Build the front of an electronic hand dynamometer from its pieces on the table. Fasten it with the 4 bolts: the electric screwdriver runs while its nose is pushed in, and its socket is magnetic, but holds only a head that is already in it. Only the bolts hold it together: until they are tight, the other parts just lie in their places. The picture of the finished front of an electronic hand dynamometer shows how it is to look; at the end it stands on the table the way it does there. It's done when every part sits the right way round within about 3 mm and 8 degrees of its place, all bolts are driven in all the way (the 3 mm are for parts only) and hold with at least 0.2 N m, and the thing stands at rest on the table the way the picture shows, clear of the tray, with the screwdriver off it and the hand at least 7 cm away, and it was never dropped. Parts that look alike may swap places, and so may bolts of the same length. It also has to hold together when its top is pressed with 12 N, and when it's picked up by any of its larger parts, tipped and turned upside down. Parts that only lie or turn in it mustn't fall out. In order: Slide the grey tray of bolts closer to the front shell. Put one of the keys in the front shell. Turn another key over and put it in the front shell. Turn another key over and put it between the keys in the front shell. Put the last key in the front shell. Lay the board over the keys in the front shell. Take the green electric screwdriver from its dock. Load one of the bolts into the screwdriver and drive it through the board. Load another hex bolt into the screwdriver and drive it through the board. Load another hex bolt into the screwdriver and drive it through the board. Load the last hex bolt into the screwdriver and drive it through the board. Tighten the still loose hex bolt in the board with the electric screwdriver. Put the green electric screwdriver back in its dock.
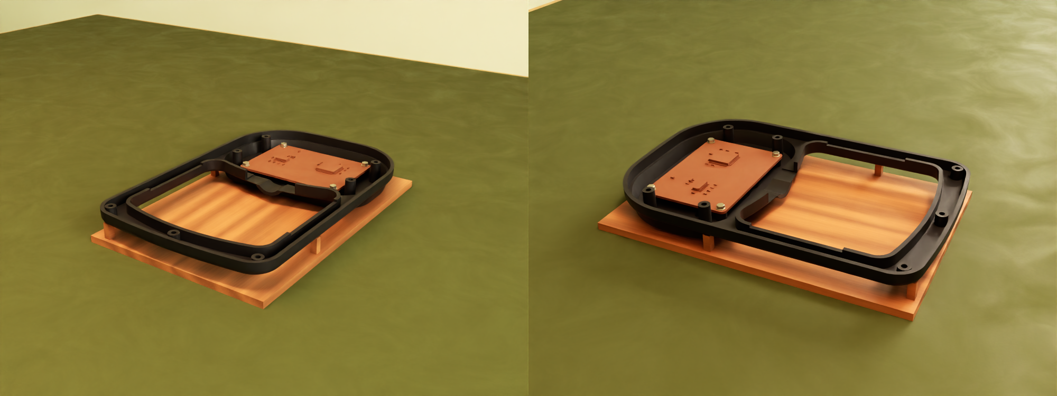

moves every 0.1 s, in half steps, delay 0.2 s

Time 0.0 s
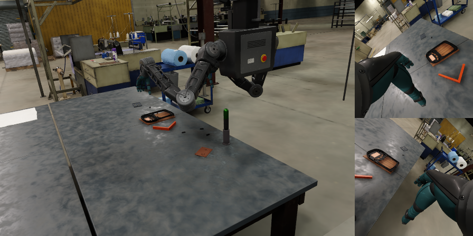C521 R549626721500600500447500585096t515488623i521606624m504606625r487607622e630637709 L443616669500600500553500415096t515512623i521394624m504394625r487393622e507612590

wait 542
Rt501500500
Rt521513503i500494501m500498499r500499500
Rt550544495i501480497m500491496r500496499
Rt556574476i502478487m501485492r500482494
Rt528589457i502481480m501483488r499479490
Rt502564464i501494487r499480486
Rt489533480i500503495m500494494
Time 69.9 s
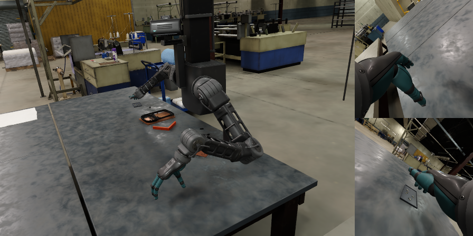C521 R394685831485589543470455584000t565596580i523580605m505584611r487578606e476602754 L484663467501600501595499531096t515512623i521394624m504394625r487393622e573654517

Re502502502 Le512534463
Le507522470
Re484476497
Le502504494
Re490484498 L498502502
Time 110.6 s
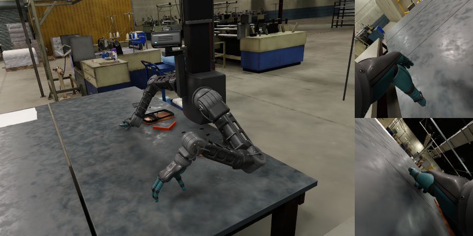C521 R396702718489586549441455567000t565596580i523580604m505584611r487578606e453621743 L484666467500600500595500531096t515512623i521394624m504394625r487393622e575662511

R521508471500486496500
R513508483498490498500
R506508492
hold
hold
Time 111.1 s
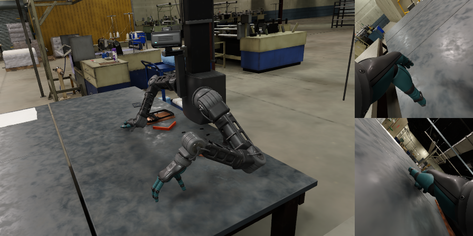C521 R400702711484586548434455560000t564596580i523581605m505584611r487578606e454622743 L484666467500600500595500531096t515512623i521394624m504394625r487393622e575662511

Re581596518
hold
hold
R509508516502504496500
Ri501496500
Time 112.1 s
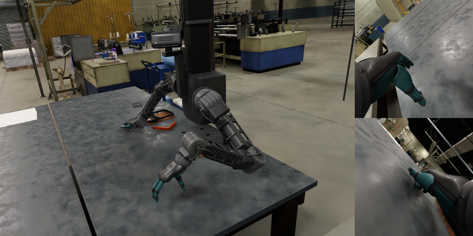C521 R400702711484587548434455560000t564596580i524578603m505584611r487578606e464634746 L484666467500600500595500532096t515512623i521394624m504394625r487393622e575662511

Ri500501502
Ri500501503
Ri500502503
hold
Ri499502503
Ri499503503
hold
Ri500503502
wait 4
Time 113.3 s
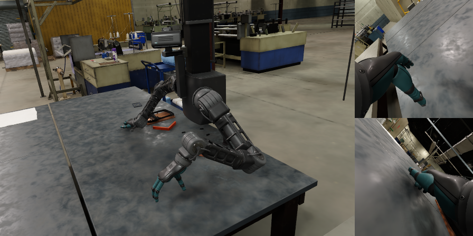C521 R400702711484586548434455560000t565596580i523581605m505584611r487578606e464634746 L484666467500600500595500531096t515512623i521394624m504394625r487393622e575662511

Ri501501501
Rm500501500
Ri501500501
hold
hold
hold
hold
hold
Ri500499502m500499500
hold
hold
hold
hold
hold
hold
Ri500499501
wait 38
R502506504i501499501
R500490508
R497472512
R493456516
R489452522i499501499
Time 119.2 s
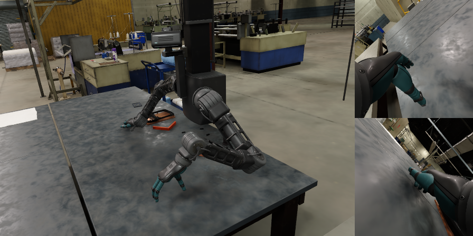C521 R400700712485587548433456560000t565596580i524580606m505584611r487578606e464633746 L484666467500600500595500531096t515512623i521394624m504394625r487393622e575662511

R484460533500506500500
R478470549500512500500
R473482571500516500500
R468488587498520502500
R467492597498524502500
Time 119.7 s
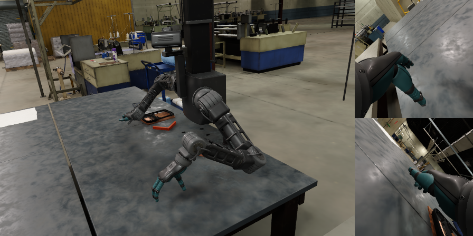C521 R397691719487587548436456562000t564596580i523581605m505584611r487578606e465622749 L484665467500600500595500531096t515512623i521394624m504394625r487393622e575662511

R467492599500524502500
R465492598500524502500
R463492596500522502500
R463492596500522502500
R465492596498524502500
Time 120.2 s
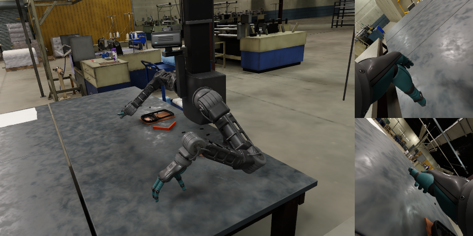C521 R388688746497587549452456576000t565596580i523581605m505584611r487578606e466613751 L484665467500600500595500531096t515512623i521394624m504394625r487393622e575662511

R473496599498524502500
R483500601500522502500
R493504604500520502500
R501506604500516502500
R511508605502512500500
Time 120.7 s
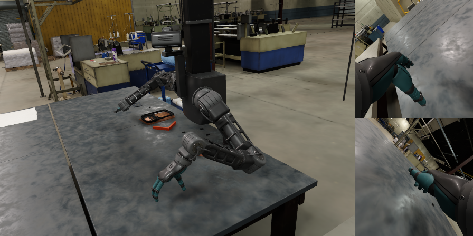C521 R381687772506588547469456585000t565596580i523581605m505584611r487578606e465615750 L484666467500600500595500531096t515512623i521394624m504394625r487393622e575662511

R519510603502512500500
R523512601500512500500
R525512599500512502500
R525514599502512500500
R525516599502512500500
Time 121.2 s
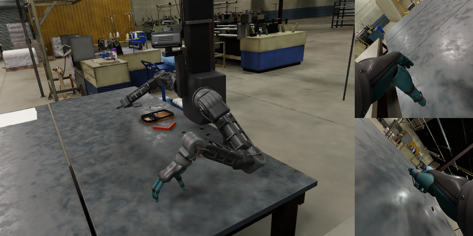C521 R385690799512588546480457588000t565596580i523581605m505584611r487578606e465615751 L484666467500600500595500531096t515512623i521394624m504394625r487393622e575662511

R524516595500512500500
R520514591500512500500
R514514575502510500500
R509514555502506502500
R504520534
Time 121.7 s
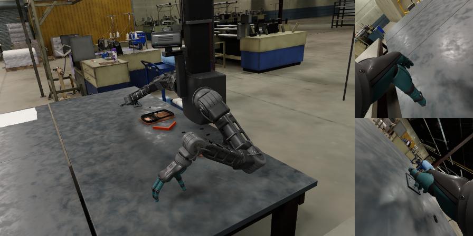C521 R392694824517588544490457590000t564596580i523581605m505584611r487578606e464622749 L484666467500600500595500531096t515512623i521394624m504394625r487393622e575662511

R501522524
R499526518
R499524512
R500516506
hold
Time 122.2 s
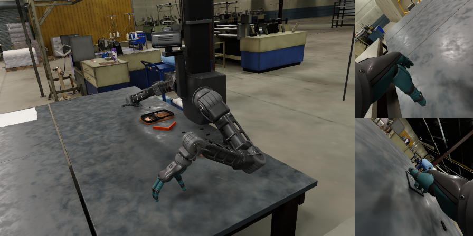C521 R393698832517588544492456590000t565596580i523581605m505584611r487578606e459632744 L484666467500600500595500531096t515512623i521394624m504394625r487393622e575662511

hold
hold
R500500500500502500500
hold
hold
hold
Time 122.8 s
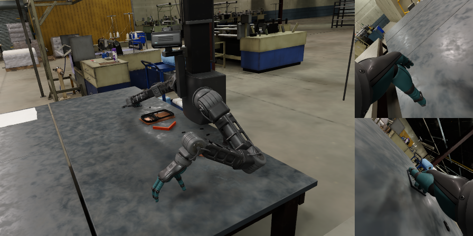C521 R393700833517588545492456589000t564596580i523581605m505584611r487578606e457634742 L484666467500600500595500531096t515512623i521394624m504394625r487393622e575662511

hold
hold
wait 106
R496502502
R494506504
R494512502
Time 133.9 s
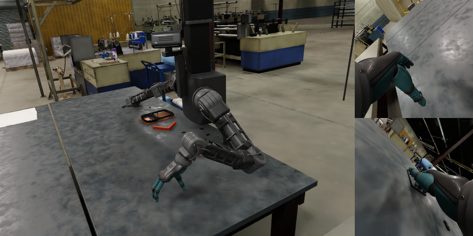C521 R393701833518588545492456590000t565596580i523581605m505584611r487578606e457634741 L484666467500600500595500531096t515512623i521394624m504394625r487393622e575662511

R496514500
R498516496
R500516494m500501502
R500514494m501501502
Ri501500502m501501503
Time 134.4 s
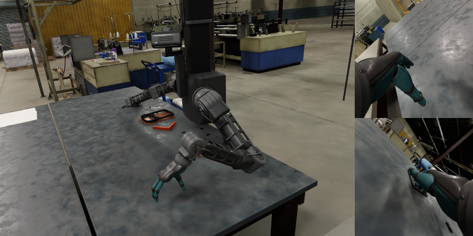C521 R392701834518587545493455589000t565596580i523581604m504584609r487578606e453637738 L484666467500600500595500531096t515512623i521394624m504394625r487393622e575662511

R500512494r500500499
R500510494
Ri501499502m501500503
R502510494
hold
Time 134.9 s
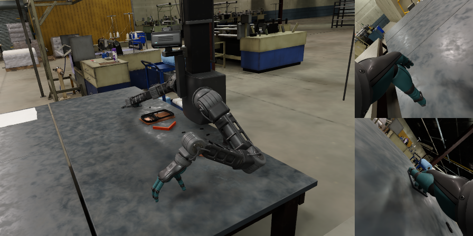C521 R392701834518587546493455589000t565596580i523581605m505585610r487578605e454637738 L484666467500600500595500531096t515512623i521394624m504394625r487393622e575662511

R502512492i500499501
R500510490
R501510488
R501512486i500498500m500499501
R501512484i500498499
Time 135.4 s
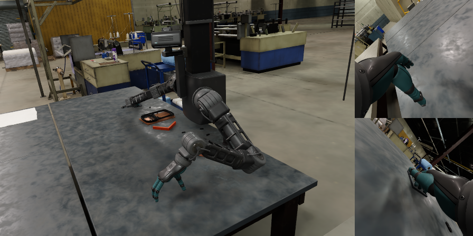C521 R392701833517587546493455589000t565596580i523581606m505585612r487578605e455636739 L484666467500600500595500531096t515512623i521394624m504394625r487393622e575662511

R501512480i500497499m500497500
R501512478m500496499
R501512478m500495499
R501514476m500495499
R501514474i499495499m500494499
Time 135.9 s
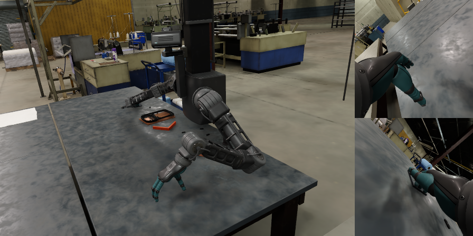C521 R392701831517587546493455589000t565596580i523582605m505587612r487578605e457635741 L484666468500600500595500531096t515512623i521394624m504394625r487393622e575662511

R501514472m500492498
R501516474i499493498
Ri499492498m500490497
Ri499491497m499489497
hold
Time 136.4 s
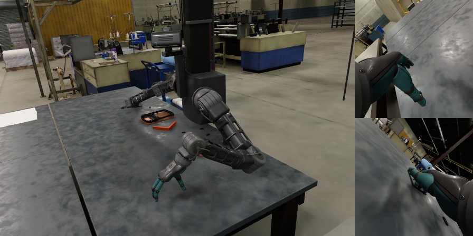C521 R392701829517587546492455589000t565596580i523584606m505589612r487578605e459634743 L484666468500600500595500531096t515512623i521394624m504394625r487393622e575662511

Ri500491497m499489497e512534491
Rm500489497
R505516484i500492498
hold
Rm500490498
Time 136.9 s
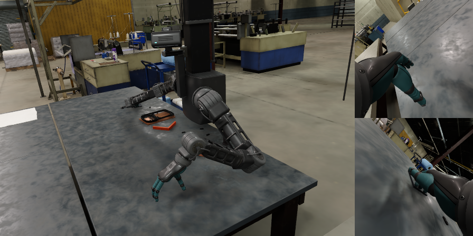C521 R391701828517588545492456589000t565596580i523581604m505585611r487578605e460637742 L484666468500600500595500531096t515512623i521394624m504394625r487393622e575662511

hold
Ri499494499
hold
Ri499494500
hold
Ri499495500
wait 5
Ri500496499
hold
hold
hold
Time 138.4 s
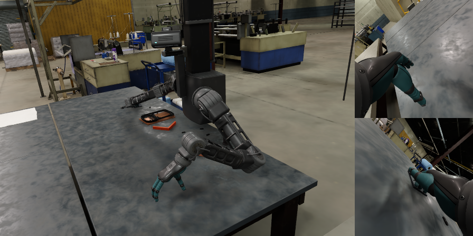C521 R391701829517587545492455589000t565596580i523580605m505584611r487578605e461637742 L484666468500600500595500531096t515512623i521394624m504394625r487393622e575662511

Rm499491498
hold
hold
Ri500497500
hold
hold
hold
hold
hold
hold
Ri500497499
hold
Ri500498499
hold
hold
Rm500490497
Ri500497500
hold
hold
hold
hold
hold
hold
Rm499489497
hold
Ri500498500
hold
Rm500489497
hold
hold
hold
Ri500498501
hold
hold
hold
hold
Rm499488497
hold
Ri501498500
hold
Ri501499500m500488497
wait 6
Ri500499500
Rm499488496
hold
hold
hold
Ri500499501
hold
hold
hold
Rm499487496
hold
Ri500500501
hold
R503520484m500487496
R503522484i501500500
hold
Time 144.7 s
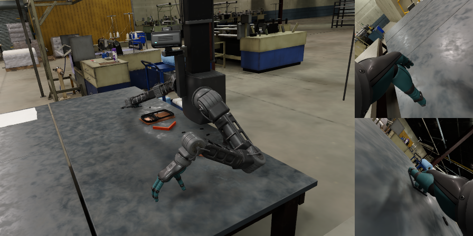C521 R391701829517587546492455589000t565596580i523580605m504584611r487578605e461637742 L484666468500600500595500531096t515512623i521394624m504394625r487393622e575662511

R503524482
R503524478
R503524474
R501524470m500487497
R502524464
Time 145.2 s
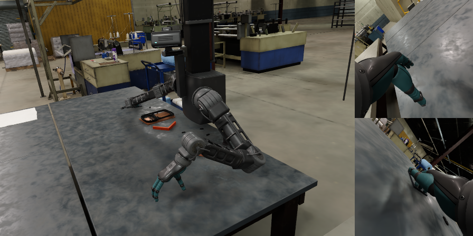C521 R391701829517587546492455589000t565596580i523581605m505585610r487578605e460638742 L484666468500600500595500531096t515512623i521394624m504394625r487393622e575662511

R500526456
R498526450i500496500
R497528444m499482495
R497528438i500494500
R497528436i501493499m500480494
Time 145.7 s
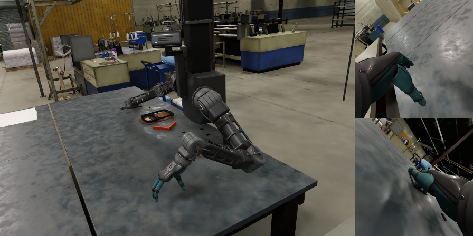C521 R391701825517587546493454589000t565596580i523585606m505589612r487578605e462637743 L484666469500600501595500531096t515512623i521394624m504394625r487393622e575662511

R499528440i501493499m500482495
R499528440m500482495
R497528438i501493499
R497528438i501493499m500483496
R497528438
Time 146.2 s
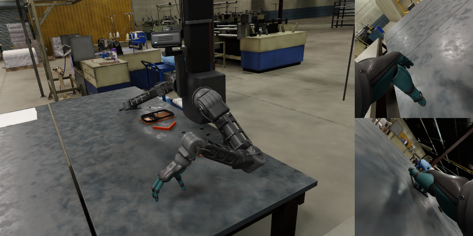C521 R390701816517587547493454588000t565596580i523582605m504584610r487578605e465636745 L484666469500600501595500531096t515512623i521394624m504394625r487393622e575662511

R499528438
R499528438494498498500i501493499m501485497
R499528438
R499528438
R501528436494496500500m500486498
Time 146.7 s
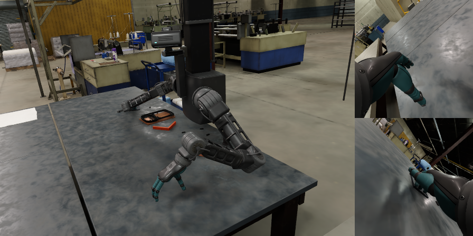C521 R389701807517587547493454588000t565596580i523581605m505583610r487578605e466635746 L484666468500600500595500531096t515512623i521394624m504394625r487393622e575662511

R501528436m500487498
R503528438494496498500
R503526438494496498500
R503526438494496498500m500487498
R503526438494496498500
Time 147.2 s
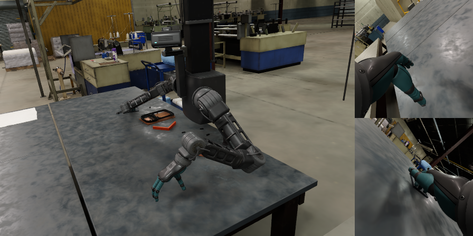C521 R388701798516587547492454588000t565596580i523581605m505583610r487578605e467634746 L484666468500600500595500531096t515512623i521394624m504394625r487393622e575662511

R503526438m499488499
R503526438494496498500
R503526440496496498500
R505526440496494498500m500488499
R505524438
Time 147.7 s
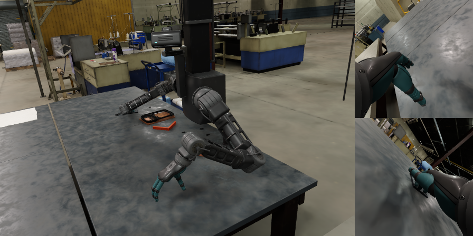C521 R387701788515587547489454588000t565596580i523581605m505583611r487578605e467634747 L484666468500600500595500531096t515512623i521394624m504394625r487393622e575662511

R505524440494496498500m500489499
R505524440494496498500
R505524440494494500500i501492498
R507524440
R507524440494494498500m500489498
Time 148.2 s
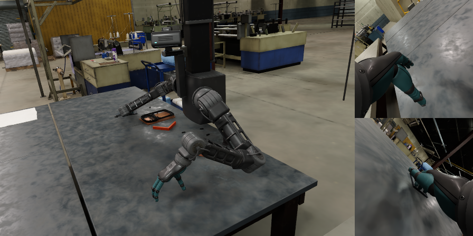C521 R387701779514587548486454588000t565596580i523581606m505584611r487578605e467635746 L484666468500600500595500531096t515512623i521394624m504394625r487393622e575662511

R507524440i500492497
R507524442496494498500m499490498
R507524442
R507524442494494498500
R507522440494494498500m500491499
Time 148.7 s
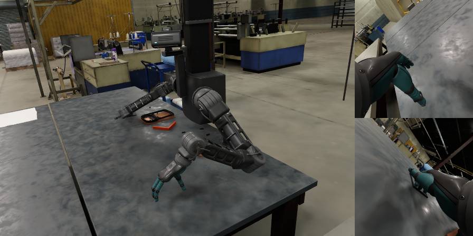C521 R387701770512587548484454587000t565596580i523581605m505583611r487578605e467636746 L484666468500600500595500531096t515512623i521394624m504394625r487393622e575662511

R509522440
R507524440496494498500
R507524442m500492500
R509522444496494496500i501492497
R509522442494494496500
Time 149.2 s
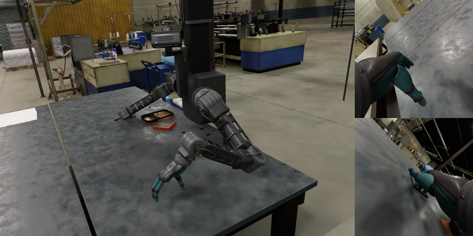C521 R387701760510587549481454587000t565596580i523581605m505583610r487578605e467638745 L484666468500600500595500531096t515512623i521394624m504394625r487393622e575662511

R509522440494492498500
R509522442m500492500
R511522442496494498500
R511522442496492498500i500491497
R511522442496492496500
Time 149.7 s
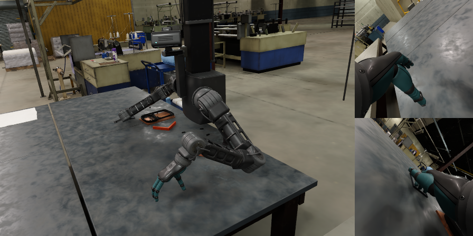C521 R387701751509587549478454586000t564596580i523581605m505584611r487578605e467641744 L484666468500600500595500531096t515512623i521394624m504394625r487393622e575662511

R511522444496494496500
R511522442494492498500m500492500
R513522443494492498500
R513522443496492496500
R513522443496492496500i500490496
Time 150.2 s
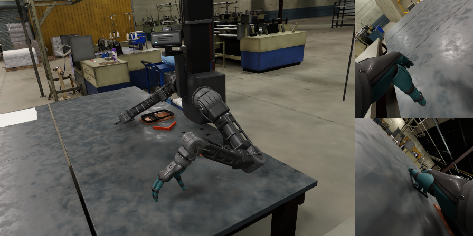C521 R388701742506587549473454585000t564596580i523581605m505584611r487578605e467644742 L484666468500600500595500531096t515512623i521394624m504394625r487393622e575662511

R513520443496492498500m500493501
R515520443496492498500
R515520445496492498500
R515520447496492496500
R517520447496490496500
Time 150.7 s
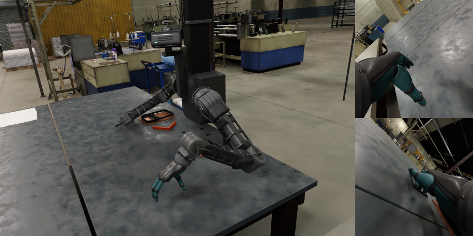C521 R389701734504587550469454583000t565596580i523581605m505584611r487578605e466647740 L484666468500600500595500531096t515512623i521394624m504394625r487393622e575662511

R517520445496490496500
R517520445496490498500i500489496
R519520445496490498500
R519520447496490496500
R521520447496490496500
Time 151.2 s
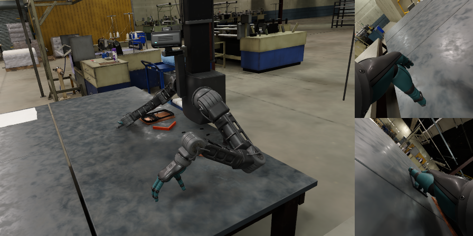C521 R391701725500587550464454581000t565596580i523581605m505584611r487578605e466649738 L484666468500600500595500531096t515512623i521394624m504394625r487393622e575662511

R523520447494488496500
R525520447496488496500
R524520449496488496500
R526520449496488496500
R528520453496486496500i500488496m500494501
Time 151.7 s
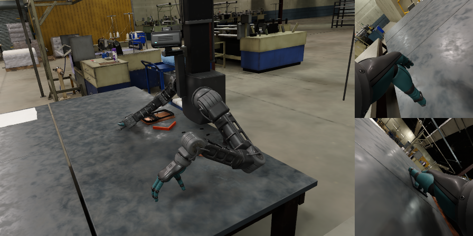C521 R393701716497587550457454578000t565596580i523581605m505584611r487578605e466651737 L484666468500600500595500531096t515512623i521394624m504394625r487393622e575662511

R528520457496488496500
R528520461496490496500
R526520465498490496500i500488495m499494501
R525520471498492496500e732740261
R523520475496494496500
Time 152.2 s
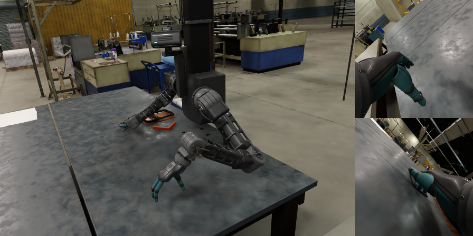C521 R397701709493587549451454574000t565596580i523581605m505584611r487578605e468653737 L484666468500600500595500531096t515512623i521394624m504394625r487393622e575662511

hold
R550522544513510489500m501498502
R548522550i500492497m501500502
Ri499497500m501501503
Ri500507504m500504501
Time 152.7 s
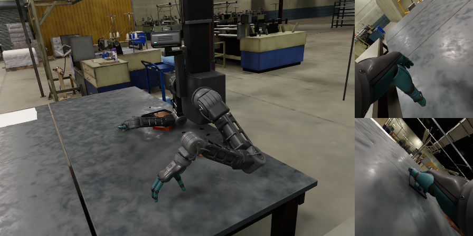C521 R396700706490588547448455572000t564596580i523571601m504579611r487578605e493682710 L482665467499600500595501532096t515512623i521394624m504394625r487393622e575662511

R529514485498500498500i500510504m500504500 L522500493 B500500500
R529514485m500503499 L520500493
B500500500
R531516485 B500500501
hold
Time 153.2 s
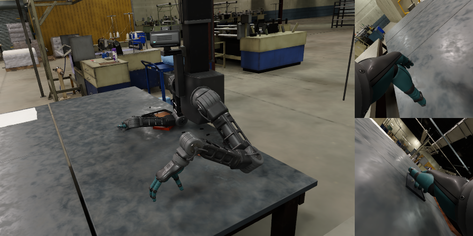C521 R395700707490587548448454572000t564596580i523580605m505584611r487578605e496682707 L482666468499600500595501532096t515512623i521394624m504394625r487393622e575662511

R520508493500500498500 B500500499
hold
B500500499
R518506495500500498500 L521494489 B500499499
R507496488500498500500 L521494487
